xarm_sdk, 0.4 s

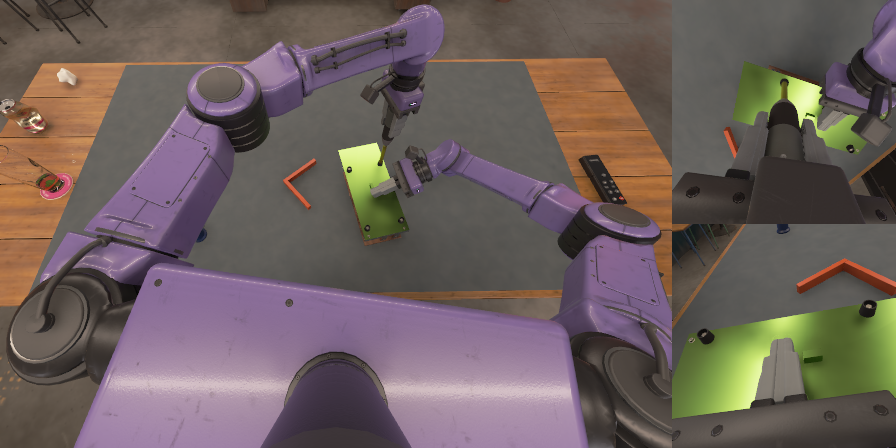R 462 -57 88, -33 81 -48, 92 38 0, 0. L 572 -63 235, 0 0 -100, -87 -50 0, 33. Base. Camera 103 8 718, 36 5 -93, 14 -99 0
right.set_servo_cartesian([461.7, -57.3, 88.0, 179.8, -61.4, 112.5])
right.set_gripper_position(0)
left.set_servo_cartesian([571.8, -63.4, 234.9, -179.8, 0.0, -60.1])
left.set_gripper_position(303)
base.move(0.0, 0.0, 0.0)

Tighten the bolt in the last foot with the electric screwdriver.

right.set_servo_cartesian([462.4, -57.8, 84.0, 180.1, -60.9, 112.3])
right.set_gripper_position(1)
left.set_servo_cartesian([573.0, -63.5, 229.3, -179.9, 0.2, -60.1])
left.set_gripper_position(212)
base.move(-0.1, 0.0, 0.0)
